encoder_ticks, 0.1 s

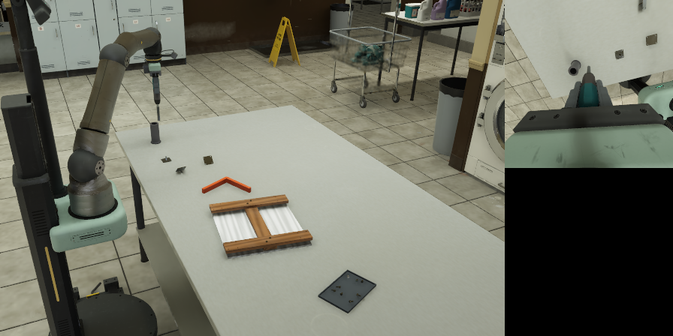R joints -47 33 12 64 -7 85 67, 396 475 269, 0 -3 -100, -16 -99 3, 27. Torso joints 405. Base. Camera -35 -1540 919, 36 82 -45, 92 -40 0
1517,2423,2185,2775,1964,3017,2810,27,405,0,0,2048

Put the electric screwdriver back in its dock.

1493,2458,2185,2719,1962,3031,2830,1,405,0,0,2048
